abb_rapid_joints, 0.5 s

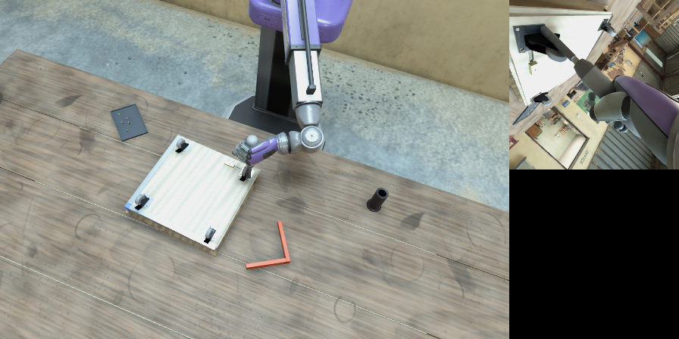R joints -25 72 143 -81 -87 12, 652 38 185, -19 -98 -6, 97 -18 -19, 0, tips 35 65 102, 19 32 75, 6 29 74, -9 26 69, -20 27 70. Torso joints 690. Base. Camera 1275 283 1107, -51 -14 -85, -35 94 5
MoveAbsJ [-25.1,71.6,143.5,-81.4,-86.5,11.6], vmax, fine, tool0;
g_MoveTo 0.0;
Set_thumb [35.5,65.2,102.1];
Set_index [18.5,32.1,74.5];
Set_middle [5.6,29.1,73.7];
Set_ring [-8.6,25.9,68.6];
Set_little [-20.4,27.1,69.9];
Set_torso [690.1];
Set_base [0.0,0.0,0.0];

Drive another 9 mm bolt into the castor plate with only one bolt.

MoveAbsJ [-25.3,71.2,146.8,-81.8,-86.8,11.6], vmax, fine, tool0;
g_MoveTo 0.2;
Set_thumb [34.3,67.4,101.3];
Set_index [19.1,31.8,73.0];
Set_middle [5.4,29.0,74.3];
Set_ring [-8.5,28.9,52.6];
Set_little [-17.8,27.2,51.0];
